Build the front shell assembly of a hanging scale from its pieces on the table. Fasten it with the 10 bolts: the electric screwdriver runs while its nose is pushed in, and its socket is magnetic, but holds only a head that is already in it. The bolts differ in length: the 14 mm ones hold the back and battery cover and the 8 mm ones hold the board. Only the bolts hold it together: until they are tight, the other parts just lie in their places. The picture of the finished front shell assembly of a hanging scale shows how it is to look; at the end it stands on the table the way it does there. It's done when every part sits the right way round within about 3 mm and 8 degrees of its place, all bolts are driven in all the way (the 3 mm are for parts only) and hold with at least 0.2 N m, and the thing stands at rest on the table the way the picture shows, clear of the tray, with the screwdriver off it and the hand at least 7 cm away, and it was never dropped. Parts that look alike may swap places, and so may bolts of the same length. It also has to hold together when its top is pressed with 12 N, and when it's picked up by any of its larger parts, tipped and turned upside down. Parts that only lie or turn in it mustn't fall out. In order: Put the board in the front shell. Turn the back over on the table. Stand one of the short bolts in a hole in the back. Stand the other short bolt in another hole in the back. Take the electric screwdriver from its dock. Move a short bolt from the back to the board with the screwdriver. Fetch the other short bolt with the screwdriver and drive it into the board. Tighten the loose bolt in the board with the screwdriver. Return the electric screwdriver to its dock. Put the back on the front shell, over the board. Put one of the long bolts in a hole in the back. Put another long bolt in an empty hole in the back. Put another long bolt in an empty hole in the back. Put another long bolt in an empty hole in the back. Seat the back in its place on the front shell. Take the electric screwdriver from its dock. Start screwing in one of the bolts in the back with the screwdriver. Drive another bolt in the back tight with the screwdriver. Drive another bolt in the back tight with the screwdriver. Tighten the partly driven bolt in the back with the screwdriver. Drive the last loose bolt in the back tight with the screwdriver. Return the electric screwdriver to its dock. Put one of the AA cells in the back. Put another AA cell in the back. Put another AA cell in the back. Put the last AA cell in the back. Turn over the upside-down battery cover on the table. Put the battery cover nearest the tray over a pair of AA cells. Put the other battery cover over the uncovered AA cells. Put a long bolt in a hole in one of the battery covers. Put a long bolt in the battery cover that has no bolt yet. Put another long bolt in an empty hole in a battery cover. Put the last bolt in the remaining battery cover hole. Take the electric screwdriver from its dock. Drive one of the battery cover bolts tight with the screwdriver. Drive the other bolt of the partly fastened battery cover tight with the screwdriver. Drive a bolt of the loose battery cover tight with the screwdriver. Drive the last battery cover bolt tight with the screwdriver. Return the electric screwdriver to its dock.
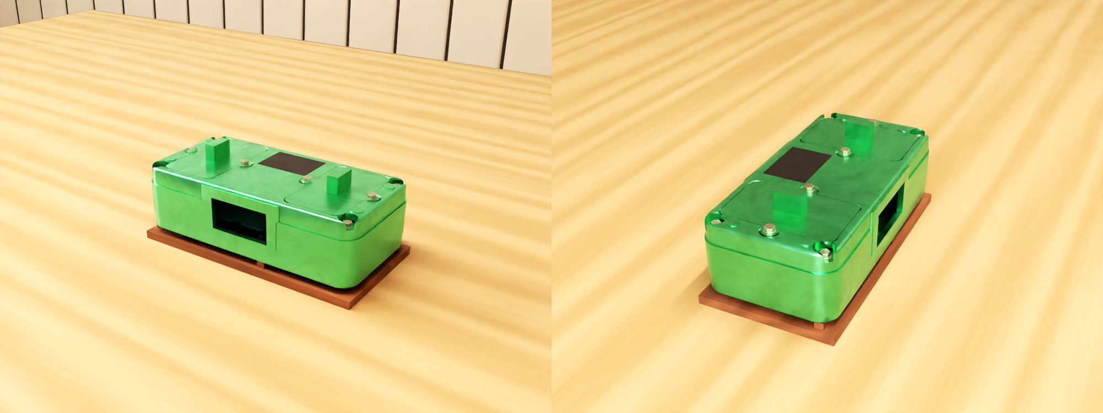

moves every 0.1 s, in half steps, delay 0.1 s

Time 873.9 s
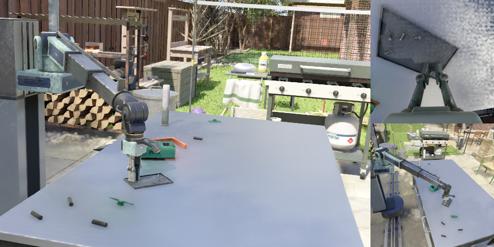C513 R463637614501600499451500413011e450576635

hold
R501500498
hold
hold
R503502499
hold
hold
hold
R500502500
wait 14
R500502500500504500500
R500500500500512500500
R499500497500522500500
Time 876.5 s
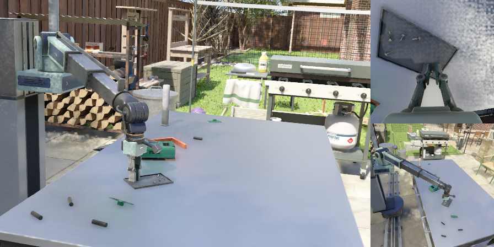C513 R464637614501600499450500413011e450576634

R499500497500526500500
R499500497500528500500
R499500497500528500500
R498500499500528500500
R498502499500528500500
